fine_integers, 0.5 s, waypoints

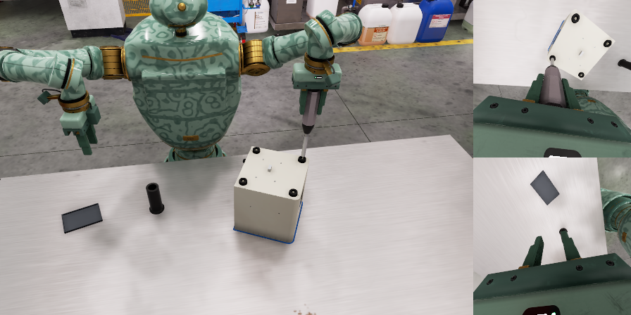R 482 -240 1056, 0 0 -100, -100 9 0, 36. L 469 345 1131, -1 0 -100, -9 -100 1, 33. Base. Camera 1255 89 1667, -75 6 -66, 8 100 0
48158,-23958,105586,21148,-23220,20,3597,46907,34466,113057,31339,-1385,-133,3344,0,0,0

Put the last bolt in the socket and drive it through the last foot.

48129,-23980,105596,21147,-23222,22,3597,46845,34380,112294,31352,-1376,-123,2345,0,-1,0
